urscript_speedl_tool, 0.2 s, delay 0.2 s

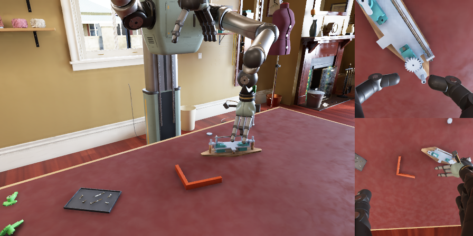R 55 16 831, 0 100 0, 84 0 54, 126, tips 0 -75 145, 23 74 147, 0 74 147, -23 74 147. L 282 404 891, 6 100 2, 53 -5 85, 38, tips 0 28 129, 23 -100 131, 0 -27 130, -23 -102 129. Base. Camera 1256, -1 35 94, 100 2 0

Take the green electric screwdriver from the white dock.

speedl(in_tool([0.000, 0.000, 0.000, 0.00, 0.00, 0.00]), a=5) # right
rq_move(0) # right
set_thumb([0.000, 0.000, 0.000]) # right
set_index([0.000, 0.000, 0.000]) # right
set_middle([0.000, 0.000, 0.000]) # right
set_ring([0.000, 0.000, 0.000]) # right
speedl(in_tool([0.000, -0.001, -0.040, 0.00, 0.00, 0.00]), a=5) # left
rq_move(179) # left
set_thumb([0.000, 0.000, 0.000]) # left
set_index([0.000, 0.000, 0.000]) # left
set_middle([0.000, 0.000, 0.000]) # left
set_ring([0.000, 0.000, 0.000]) # left
set_base([0.000, 0.000, 0.00])
